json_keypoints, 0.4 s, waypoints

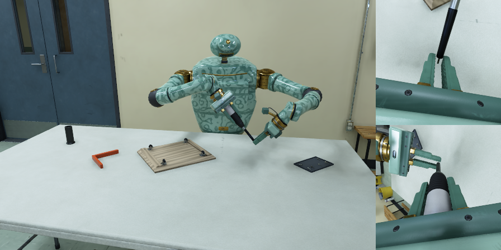R 537 42 199, 16 63 -76, 32 -76 -56, 31. L 562 136 97, -17 -67 -72, -97 25 -1, 13. Base. Camera 1825 -62 578, -95 -9 -30, -9 100 -2
{"right": {"points": [517.2, -33.0, 290.3, 528.9, 61.8, 213.3, 545.0, 22.8, 184.7]}, "left": {"points": [582.3, 216.8, 184.2, 546.2, 140.5, 97.3, 577.8, 132.3, 97.5]}, "base": [0.0, 0.0, 0.000]}

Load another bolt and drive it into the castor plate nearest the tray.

{"right": {"points": [516.0, -35.1, 294.1, 532.2, 47.7, 208.2, 538.5, 32.4, 197.0]}, "left": {"points": [583.0, 219.3, 186.5, 546.5, 142.8, 100.0, 578.1, 134.5, 100.1]}, "base": [0.2, 0.3, 0.000]}
